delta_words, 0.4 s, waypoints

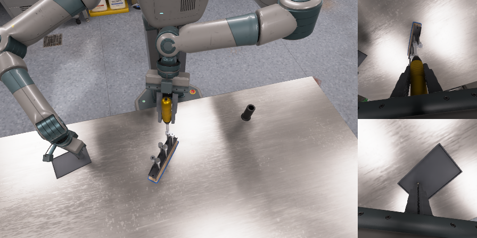R -402 907 333, 0 100 0, -93 0 37, 2. L -23 643 372, -3 91 -41, 100 0 -9, 33. Camera 922, 2 87 50, 100 -3 0

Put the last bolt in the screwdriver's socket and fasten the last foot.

R right 0 close 2 L right 2 near 2 close 33
